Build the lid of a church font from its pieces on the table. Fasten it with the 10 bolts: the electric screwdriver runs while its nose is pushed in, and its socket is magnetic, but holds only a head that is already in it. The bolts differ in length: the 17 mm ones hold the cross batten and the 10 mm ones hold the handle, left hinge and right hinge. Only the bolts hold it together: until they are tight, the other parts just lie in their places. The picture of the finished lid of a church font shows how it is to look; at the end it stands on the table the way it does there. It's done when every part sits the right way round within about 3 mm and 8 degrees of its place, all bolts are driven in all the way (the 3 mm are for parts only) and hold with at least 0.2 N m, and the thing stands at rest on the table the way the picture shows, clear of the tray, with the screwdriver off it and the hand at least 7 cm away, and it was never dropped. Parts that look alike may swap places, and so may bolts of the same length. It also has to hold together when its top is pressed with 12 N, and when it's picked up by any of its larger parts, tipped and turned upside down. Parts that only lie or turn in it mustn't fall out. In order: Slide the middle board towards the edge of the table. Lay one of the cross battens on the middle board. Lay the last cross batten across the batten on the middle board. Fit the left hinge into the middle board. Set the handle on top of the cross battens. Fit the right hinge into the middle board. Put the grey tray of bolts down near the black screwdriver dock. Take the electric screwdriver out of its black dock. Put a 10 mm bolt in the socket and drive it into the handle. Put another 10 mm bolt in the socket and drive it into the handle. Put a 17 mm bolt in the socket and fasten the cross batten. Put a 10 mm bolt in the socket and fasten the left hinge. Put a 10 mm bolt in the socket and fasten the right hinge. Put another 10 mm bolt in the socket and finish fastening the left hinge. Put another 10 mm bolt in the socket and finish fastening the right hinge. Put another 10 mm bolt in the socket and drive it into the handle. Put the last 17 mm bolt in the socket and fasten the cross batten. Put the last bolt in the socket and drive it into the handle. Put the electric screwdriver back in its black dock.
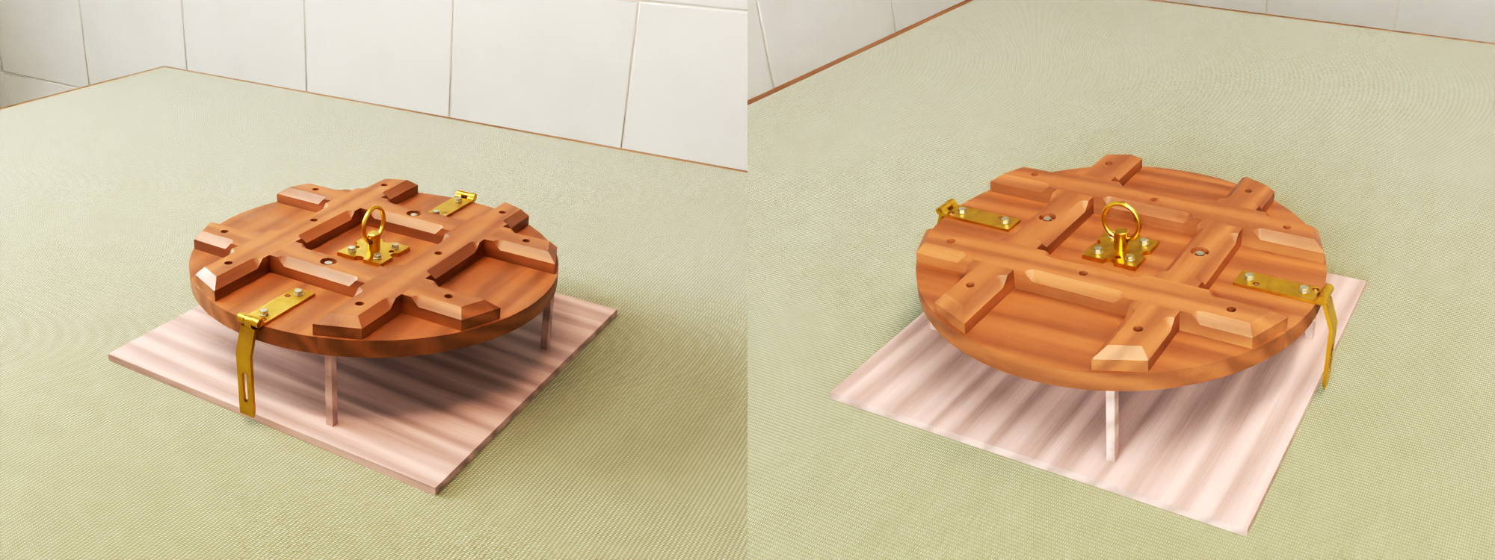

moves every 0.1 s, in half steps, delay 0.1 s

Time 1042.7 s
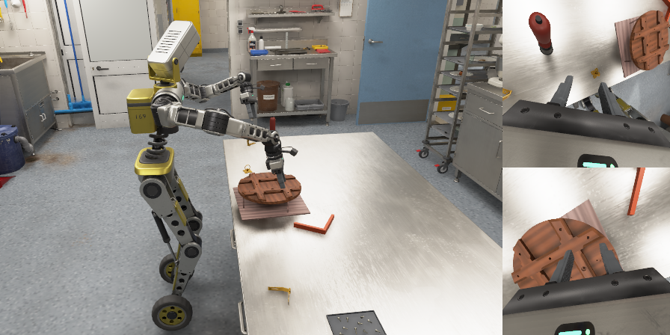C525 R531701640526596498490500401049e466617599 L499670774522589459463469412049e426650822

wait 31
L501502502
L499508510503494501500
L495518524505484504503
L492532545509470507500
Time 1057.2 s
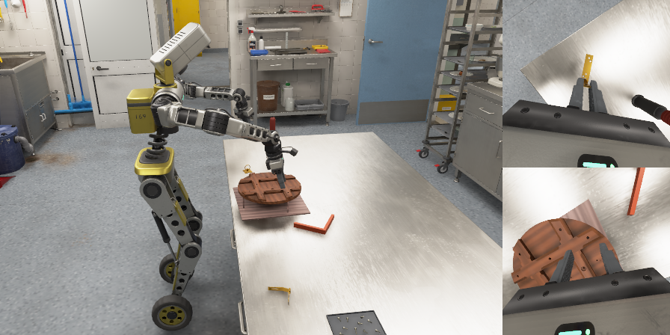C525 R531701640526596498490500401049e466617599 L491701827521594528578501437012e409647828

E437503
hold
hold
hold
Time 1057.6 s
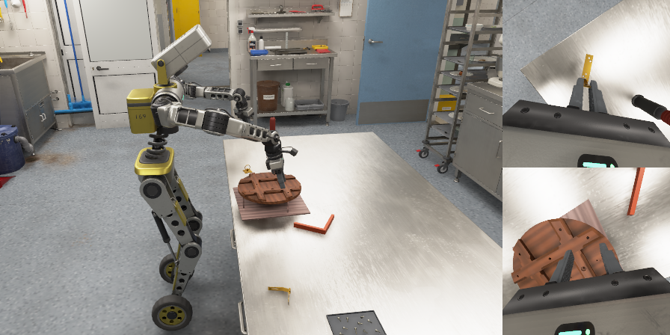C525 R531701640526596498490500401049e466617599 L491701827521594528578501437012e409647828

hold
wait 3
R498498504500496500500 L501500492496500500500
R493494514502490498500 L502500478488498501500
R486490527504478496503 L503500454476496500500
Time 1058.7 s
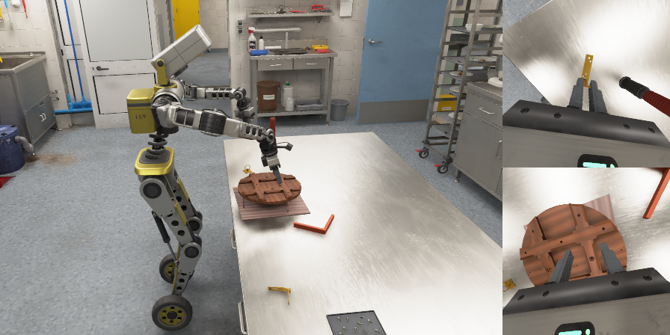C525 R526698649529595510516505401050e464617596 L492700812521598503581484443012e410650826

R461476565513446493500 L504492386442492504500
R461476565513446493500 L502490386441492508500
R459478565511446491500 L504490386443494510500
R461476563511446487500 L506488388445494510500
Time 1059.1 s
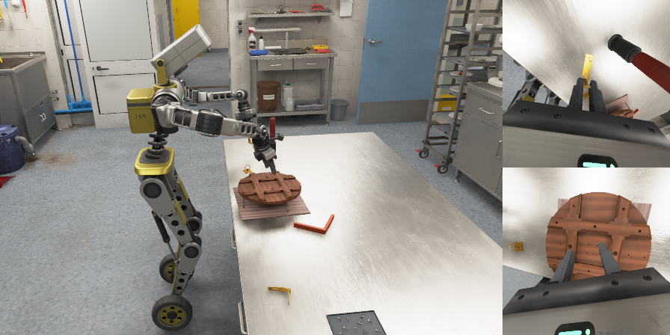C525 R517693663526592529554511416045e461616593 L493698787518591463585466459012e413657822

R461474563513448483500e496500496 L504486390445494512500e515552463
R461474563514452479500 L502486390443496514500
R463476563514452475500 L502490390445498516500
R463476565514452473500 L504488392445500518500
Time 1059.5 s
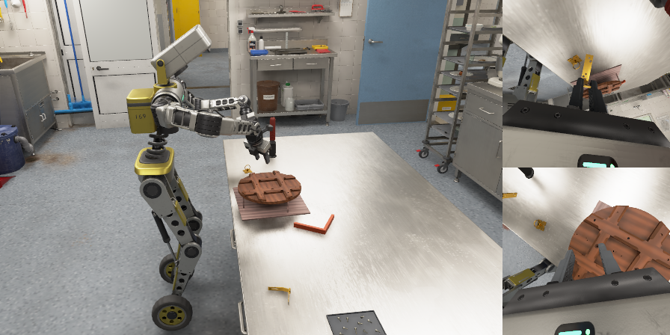C525 R509687677523586546582508444045e461617593 L494696763513569429589461478012e417667815

R461474567516454473500 L506484392445500518500
R461472567516454475500 L506482394447502518500
R461474561514454477500e511502511 L505482398448504520500
R468478550512460479500 L505482402448506520500
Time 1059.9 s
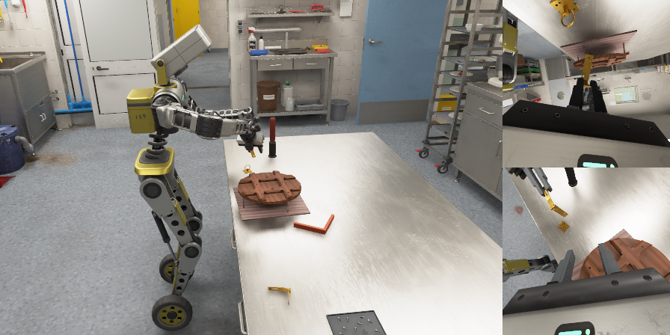C525 R501681691520575563597495476045e462619593 L495692740505536407594468493012e421678802

R477484534509474485500 L505484406450506520500e524538416
R486490521507484490500 L506486420457506517500
L506490444469504512500
R500500502 L504494470483502507500
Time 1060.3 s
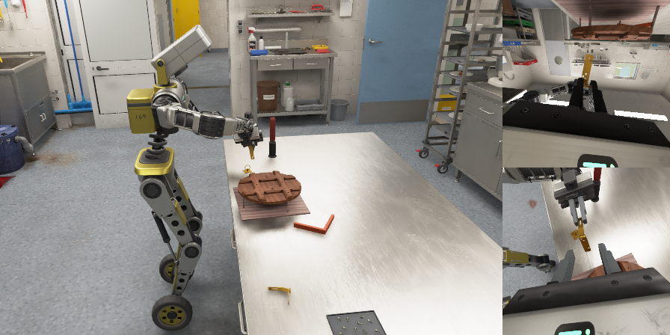C525 R495678699514569571599483497045e463619595 L497689720498501400598480498012e426686786

hold
L500500498498500500500
hold
hold
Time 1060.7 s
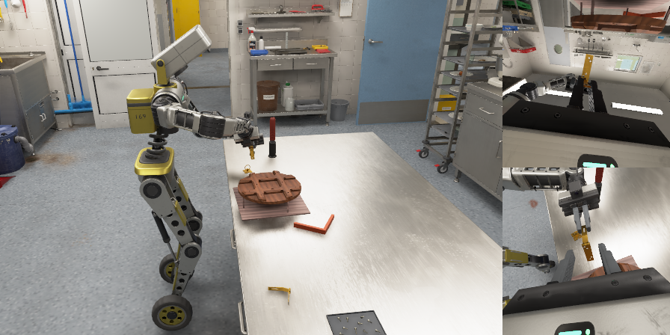C525 R495678699513568572599483498045e463619595 L497688716497493400599483498012e428687782

hold
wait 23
R500504504
R501510508
R503518514
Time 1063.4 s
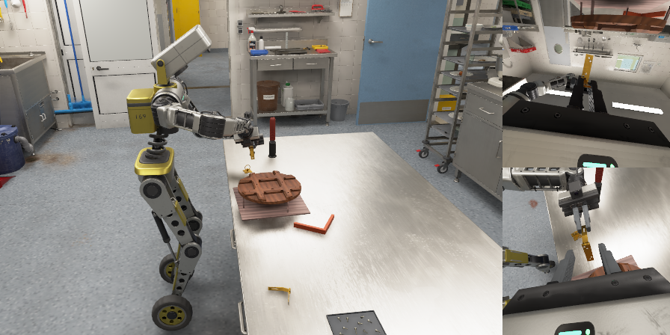C525 R495678699513568572599483498045e464619595 L497688716497493400599483498012e428687782

R505522520
R504520522
R503518518
R501514512
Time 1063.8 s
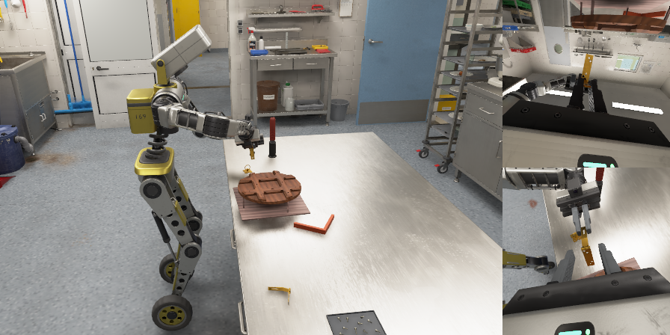C525 R496682703513568572599483498045e467621599 L497688716497493400599483498012e428687782

R502508506
R502502502
hold
R500500500498502500494
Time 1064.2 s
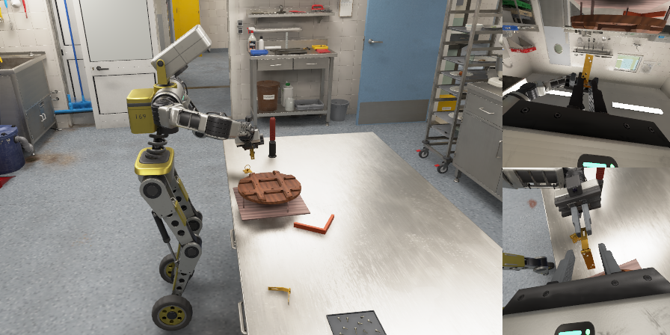C525 R496684705513568572599483498045e469622601 L497688716497493400599483498012e428687782

hold
R500498500500500500494
hold
R500500500500500500494
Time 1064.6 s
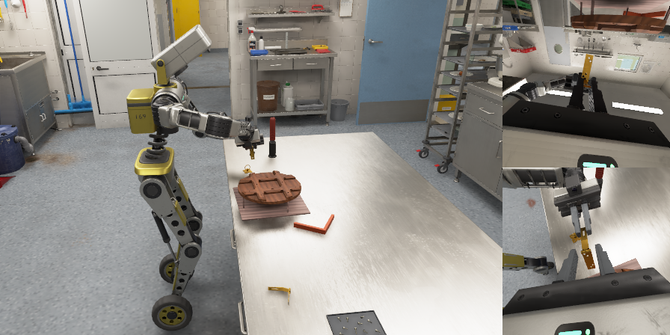C525 R496684705514569571599483497033e469622601 L497688716497493400599483498012e428687782

hold
R500500500500500500494
R500500500
R500500500500500500494
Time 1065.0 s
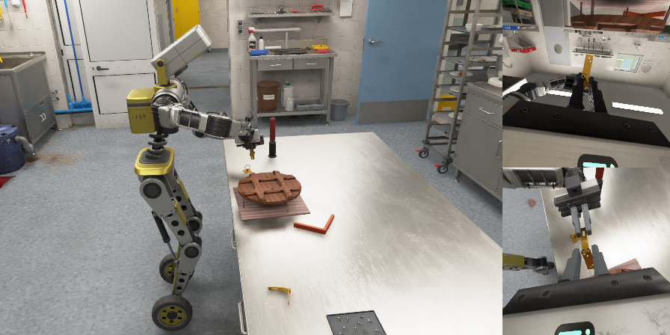C525 R496684705514569571599483497021e469622601 L497688716497493400599483498012e428687782

hold
R500500500500500500494
hold
R500500500500500500494
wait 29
E490500
E466498
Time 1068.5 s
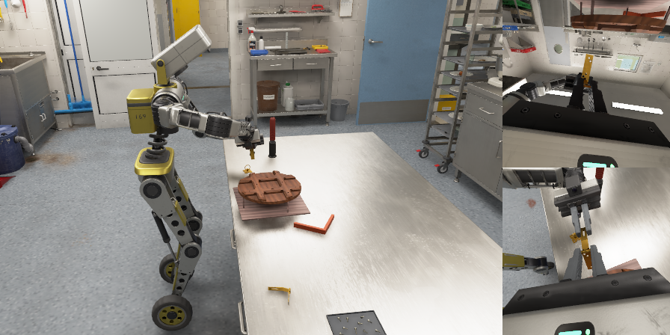C525 R496684705514569571599483497017e469622601 L497688716497493400599483498012e428687782

E436497
E415496
E415496
E438497
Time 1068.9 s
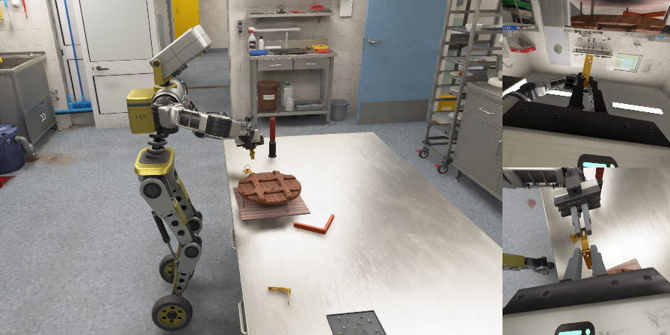C525 R496684705514569571599483497017e469622601 L497688716497493400599483498012e428687782

hold
hold
hold
hold
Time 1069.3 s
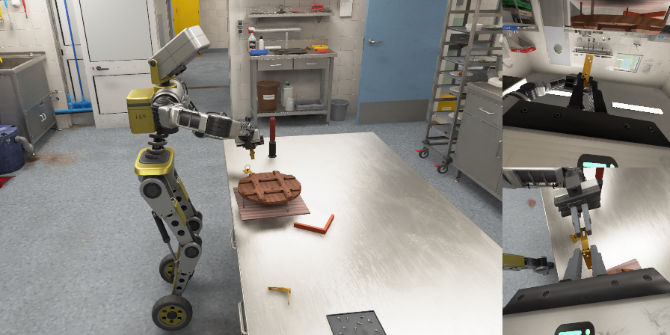C525 R496684705514569571599483497017e469622601 L497688716497493400599483498012e428687782

hold
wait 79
L500500500500500500528
hold
hold
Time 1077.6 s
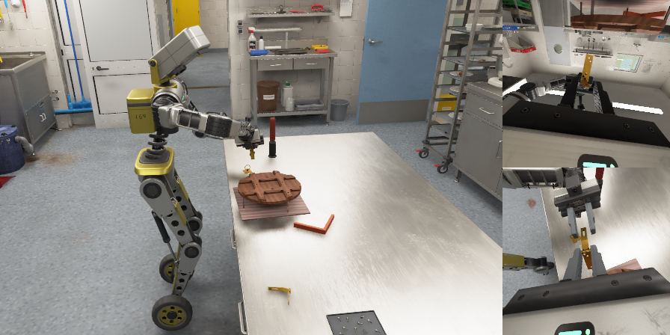C525 R496684705514569571599483497017e469622601 L497688716497493400599483498040e428687782

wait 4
L500500511
L499502526
R502504499494500500500 L497504555
R506510498485498501500 L493504579500498500500
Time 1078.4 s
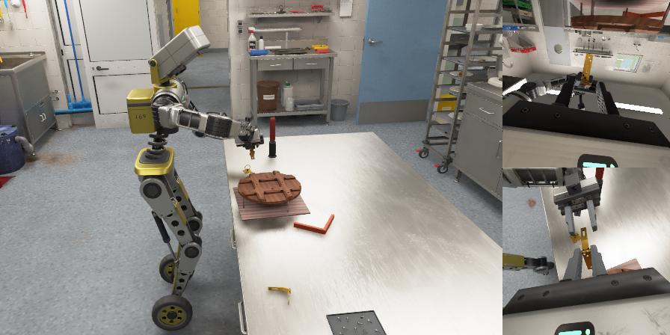C525 R496684705514569571599483497017e469622601 L497688719497493400599483498040e427686783

R514522497470498500500 L480506591500490500500
R519534495456498502500 L467506589500482500500
R525538493445496501500e543462582 L454506588500478500500e413502541
R524538489443496502500 L447506588500476500500
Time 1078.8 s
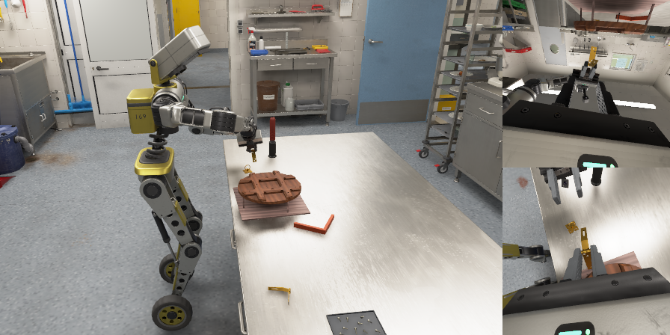C525 R499689704512582556599484502017e474618609 L493690737504493400598483505040e419685793

R525536486441496503500 L443508587498474501500
R525536486442496505500 L443508587498474501500
R526534488442496505500 L443508587500474500500
R526532488443496506500e517502613 L445508587500474500500e413482513
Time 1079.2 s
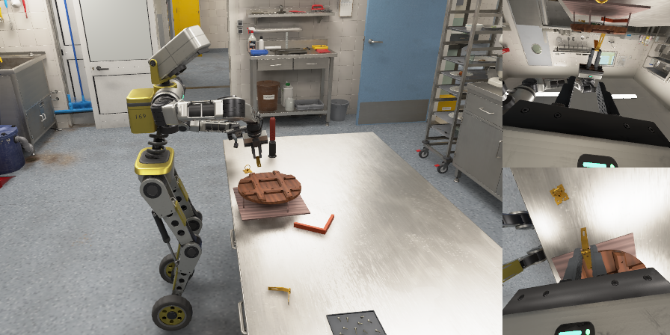C525 R504697702509598516599490511017e482613630 L481691756523493403596484524040e397683800

R523530487451496505500 L446510584499474498500
R518532485459496505500 L451510580497476499500
R511536483473496502500 L461506561498482501500
R506538483487498500500 L472504540500488500500
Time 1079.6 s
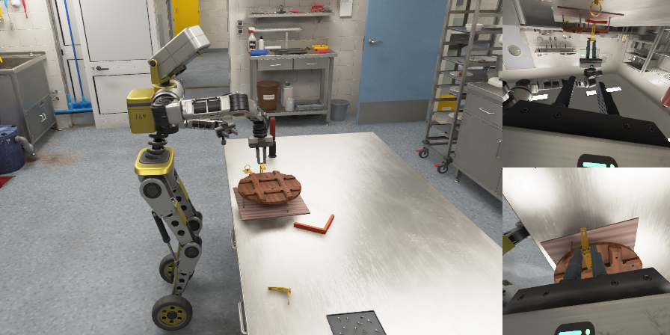C525 R509704699504598480599499516017e484616651 L469693774542493409589483542040e380679802

R505530485 L484502521
R503520490
R500510496
hold
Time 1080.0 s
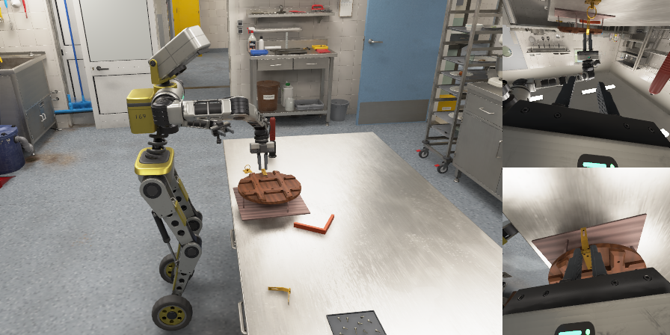C525 R510710696504597474599501517017e484620653 L465694780547493412586483547040e375677803

R500500500
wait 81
R501502497
R501504497499500498500
R500506496
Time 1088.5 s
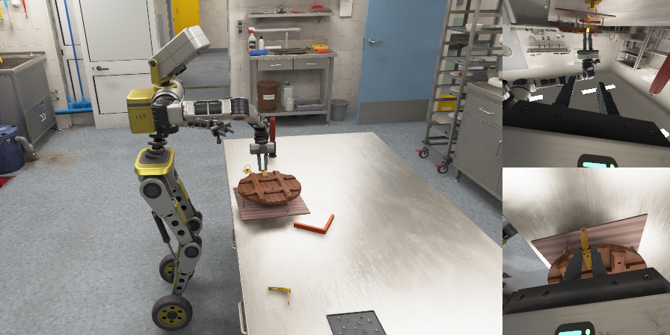C525 R510711696504597474599500517017e484621653 L466694780547493412587483547040e376677803

R499506498
R500506500
R500506500
hold
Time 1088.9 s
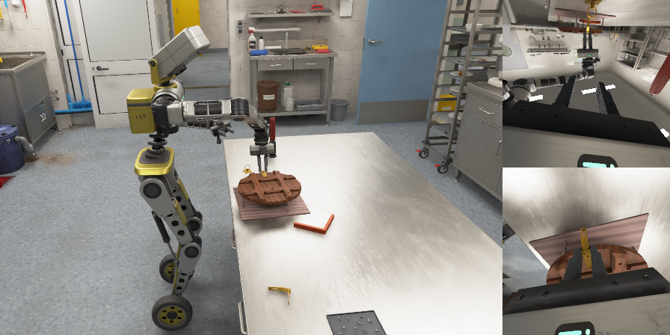C525 R510712695505596474599500517017e484622653 L466694780547493412587483547040e376677803

hold
R500504500
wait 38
R499502498
R500500500500500500518
hold
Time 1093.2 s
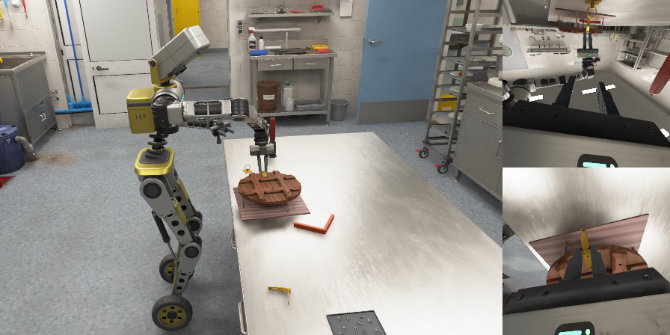C525 R510712695505596474599500517017e484622653 L466694780547493412587483547040e376677803

hold
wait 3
R500498500
R500488500
R501476502e500478500
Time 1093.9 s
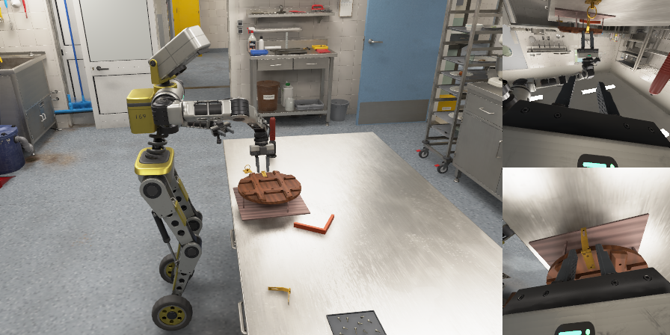C525 R510712696505596474599500517035e484622653 L466694780547493412587483547040e376677803

R500454506 Le500504496
R499438509e497460497 L500500500
R496444508
R501456508
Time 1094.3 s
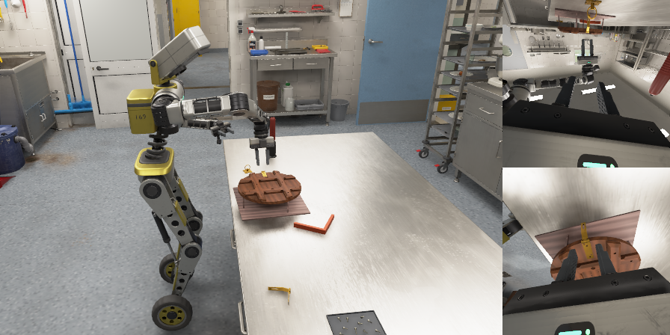C525 R510701697505596474599499517035e484616652 L466694780547493412587483547040e376678802

R500480504
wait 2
R500500500
hold
R501500502 L498500501500498500500 B500500505
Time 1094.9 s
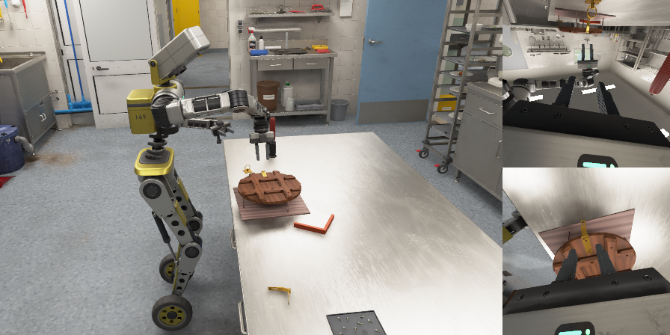C525 R510697698505596474599500517035e484612652 L466693780547493412587483547040e376678802

R500500513500498500500 L492500507500496500500 B500500518
R499500532500492500500 L479500518500492500500 B500500535
R498500549500488500500 L466502529500488500500 B500500551
R495500552500488500500 L462502531500488500500 B500500560
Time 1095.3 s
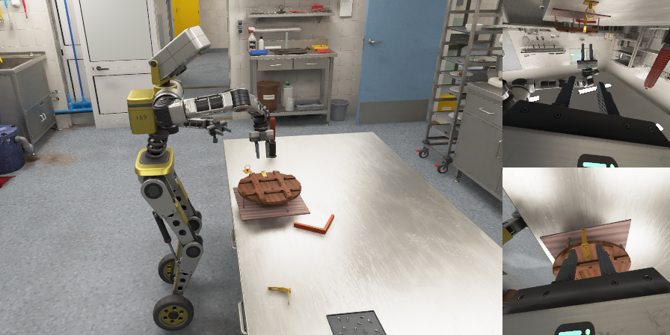C525 R510697707507596475597500525035e486613659 L459693785554493416582483554040e368677800

R492500541500490500500 L466500521498490501500 B500500562
R495500524500494498500 L482498510 B500500556
R502500500 L500500498500500500500 B500500545
R509502477500506500500e506488483 L521500489500506500500 B500500528
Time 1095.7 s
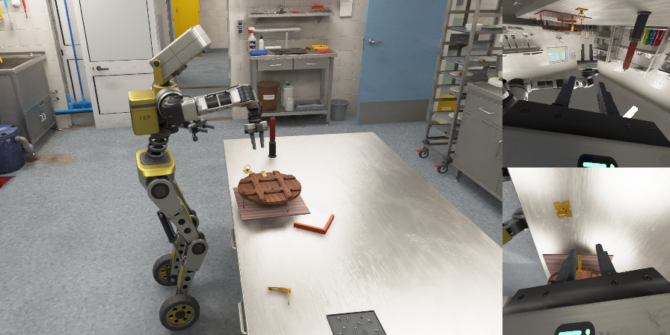C525 R505697736513596477588500548035e490615683 L436693800573493432566484573040e344675791

R514500456500512500500 L539500482500512500500 B500500511
R518500448500514500500 L547500480500514500500
R515502455500510500500 L539500483500510500500
R508500473500506500500 L523500490500506500500
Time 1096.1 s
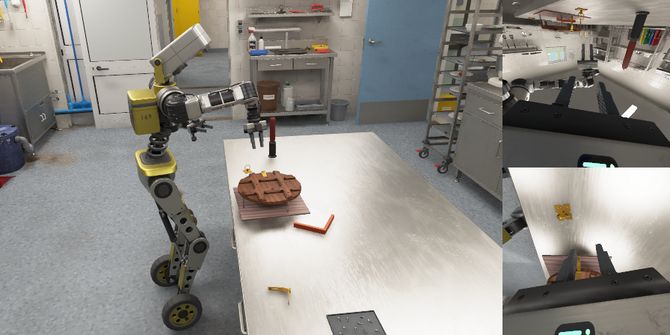C525 R506698733513596476589499546035e494613681 L439693798571493430569484571040e347677793

R501498488 L508500495
R500500496500502502500 L502500498
hold
R500500500500500500500
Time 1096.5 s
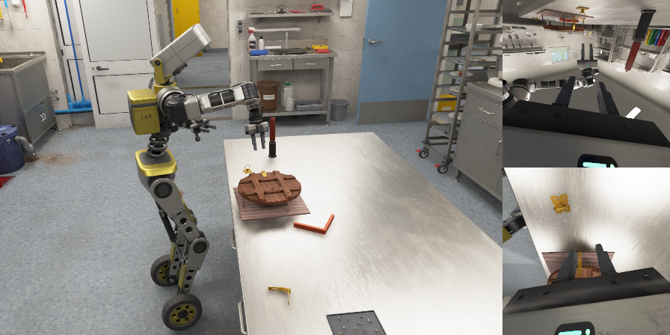C525 R507697730512596476590500544035e494612679 L441693797570493429570484570040e348677794

hold
hold
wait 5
E512504
E537513
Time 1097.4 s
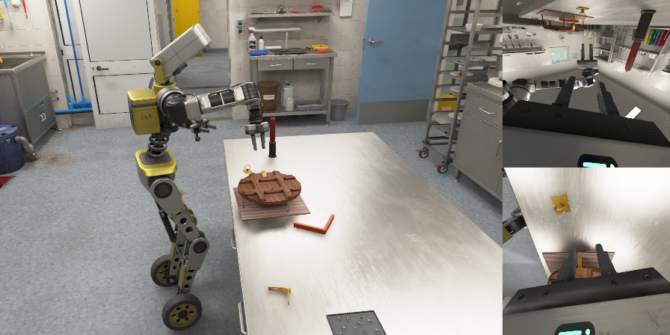C525 R507697730512596476590500544035e494612679 L441694797570493429570484570040e348677794

E567524
E584530
E581529
E556520
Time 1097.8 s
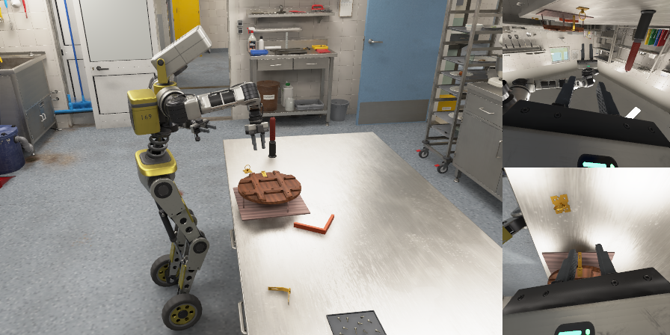C525 R507697730512596476590500544035e494612679 L441694797570493429570484570040e348677794

hold
hold
hold
hold
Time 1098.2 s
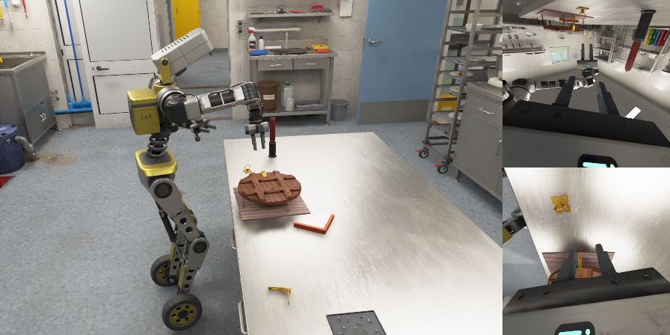C525 R507697730512596476590500544035e494612679 L441693797570493429570484570040e348677794

hold
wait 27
R497502501499494502500
R495506502501486504500
R490514505502474507500
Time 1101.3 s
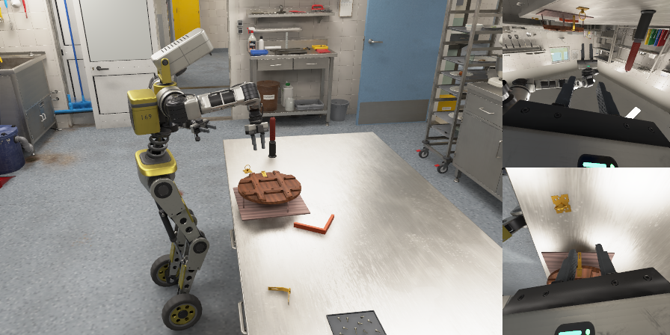C525 R506698731512596476588501547035e494612679 L441693797570493429570484570040e348677794

R485520507503462510503
R482522508504454512500
R482524508504450514500
R481524510504448514495e501514496
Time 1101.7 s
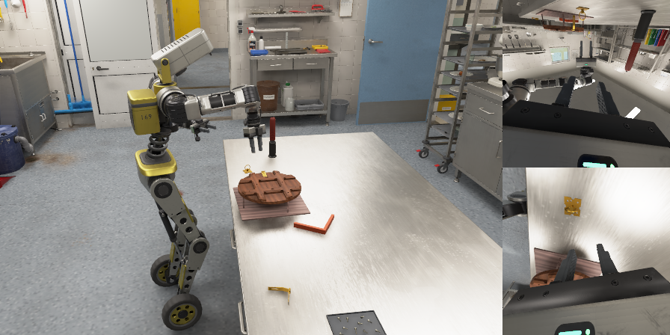C525 R502703732510598482567506574038e495616678 L441693797570493429570484570040e348677794

R480524510504450514500 Le500500500
R480524510504450512500
R480524508505448510500
R479526505505448510500
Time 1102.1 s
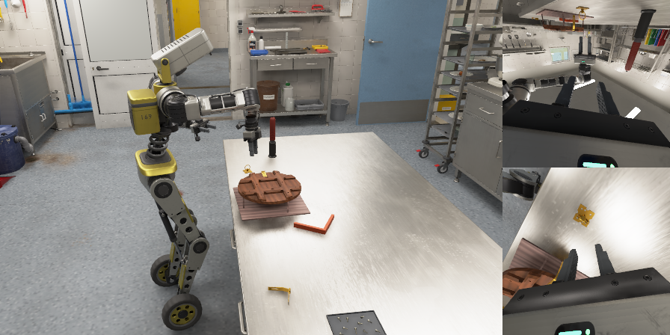C525 R499707734507599488539509592033e495618677 L441693797570493429570484570040e348677794

R480522508507448509500
R478522507508448507500
R478522507506450506503
R480522508506450506500e501514498
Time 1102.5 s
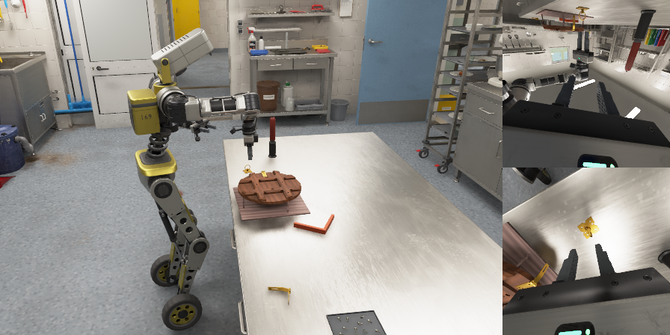C525 R494712736504600495500505600033e496622675 L441693797570493429570484570040e348677794

R482522508506452506496
R485518507506462506500
R490510505504476506500
R495504502501488503500
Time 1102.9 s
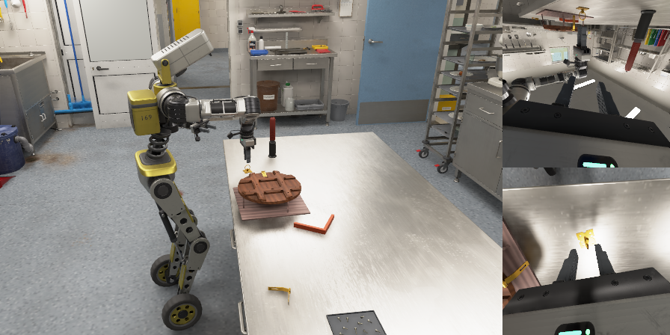C525 R490716737500600500467500595032e496626675 L441693797570493429570484570040e348677794

R497502501
hold
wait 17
R500502500
R501508498
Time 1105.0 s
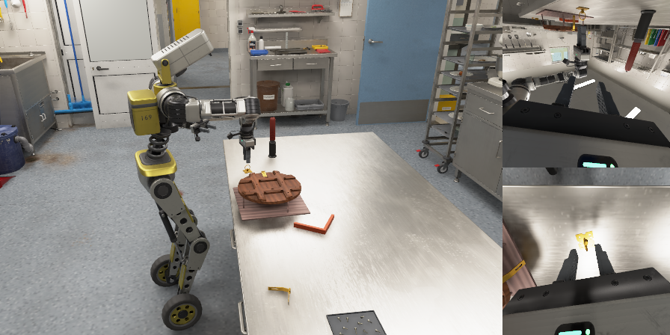C525 R490717738499600500466500594032e496627675 L441693797570493429570484570040e348677794

R503516499
R503528499
R500536500
R500534500e495516509
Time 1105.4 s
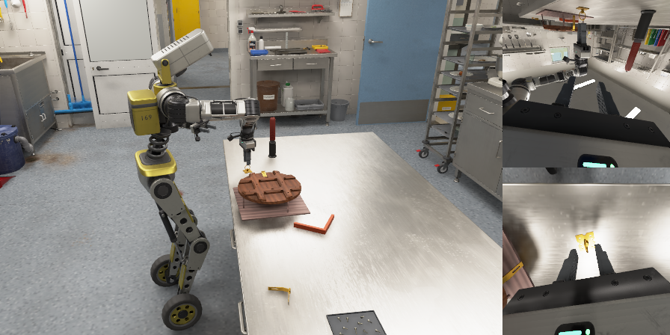C525 R490721737499600500466500594032e495630676 L441694797570493429570484570040e348677794

R502526501
R502516501
R500512500
hold
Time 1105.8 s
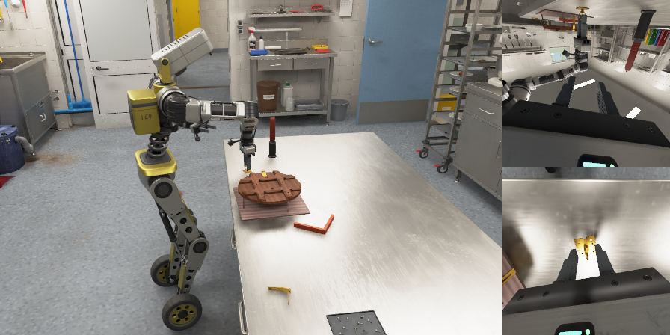C525 R490726737499600500466500594032e495632677 L441694797570493429570484570040e348677794

hold
R499500502500500500494
hold
R500500500500500500494
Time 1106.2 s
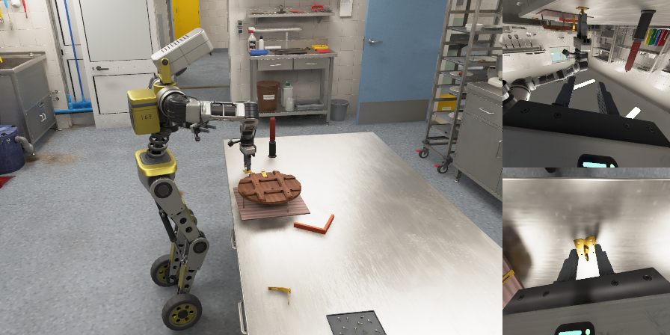C525 R491727737500600500466500594026e495633677 L441693797570493429570484570040e348677794

hold
R500498500500500500494
hold
R500500500500500500495
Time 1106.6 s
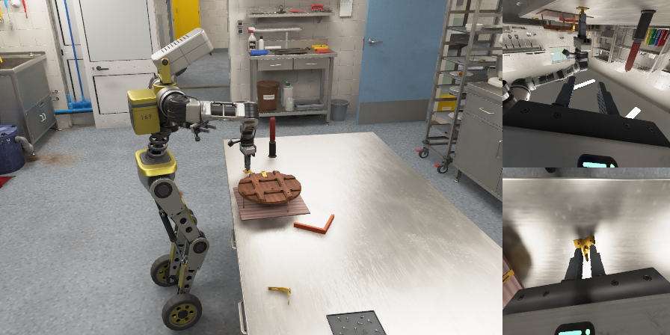C525 R491727737500600500466500594014e495633677 L441693797570493429570484570040e348677794

hold
R500500500500500500497
hold
R500500500500500500497
